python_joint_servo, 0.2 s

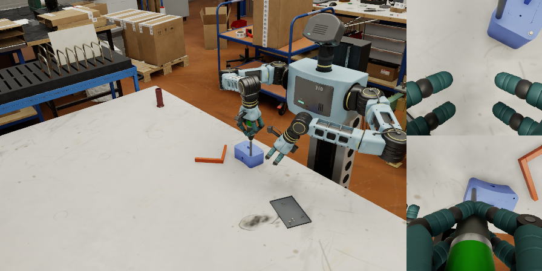R joints 95 19 -75 87 -82 112 -29, 445 -54 190, -11 -8 -99, 17 -98 6, 0, tips 20 -5 125, 19 5 126, -19 11 129, -19 -15 130. L joints 80 51 -79 120 -91 67 -93, 432 57 105, 14 -47 -87, -95 -33 2, 38, tips 19 26 111, 19 -28 112, -19 -27 112, -19 27 112. Torso joints 564. Base. Camera 1352 833 929, -52 -69 -51, -78 63 -6
right.servo_j([1.653, 0.336, -1.317, 1.518, -1.426, 1.963, -0.514])
right.gripper.move(0.000)
right.move_thumb(0.020, -0.005, 0.125)
right.move_index(0.019, 0.005, 0.126)
right.move_middle(-0.019, 0.011, 0.129)
right.move_ring(-0.019, -0.015, 0.130)
left.servo_j([1.403, 0.888, -1.376, 2.098, -1.585, 1.163, -1.615])
left.gripper.move(0.038)
left.move_thumb(0.019, 0.026, 0.111)
left.move_index(0.019, -0.028, 0.112)
left.move_middle(-0.019, -0.027, 0.112)
left.move_ring(-0.019, 0.027, 0.112)
torso.move(0.564)
base.move(0.000, 0.000, 0.000)

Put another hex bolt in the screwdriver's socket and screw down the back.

right.servo_j([1.701, 0.454, -1.343, 1.682, -1.389, 1.856, -0.473])
right.move_thumb(0.018, 0.010, 0.117)
right.move_index(0.019, -0.022, 0.107)
right.move_middle(-0.019, -0.023, 0.104)
right.move_ring(-0.019, 0.022, 0.104)
left.servo_j([1.415, 0.876, -1.385, 2.048, -1.580, 1.208, -1.268])
left.gripper.move(0.024)
left.move_thumb(0.019, 0.017, 0.109)
left.move_index(0.019, -0.019, 0.109)
left.move_middle(-0.019, -0.018, 0.109)
left.move_ring(-0.019, 0.019, 0.109)
torso.move(0.562)
